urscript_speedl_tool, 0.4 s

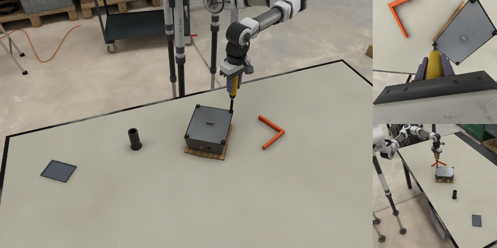R 153 734 905, 0 100 0, -80 0 -61, 30. Base. Camera 954, -3 72 70, 100 4 0

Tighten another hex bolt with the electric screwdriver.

speedl(in_tool([0.000, 0.000, 0.000, 0.00, 0.00, 0.00]), a=5)
rq_move(208)
set_base([0.000, 0.000, 0.000])
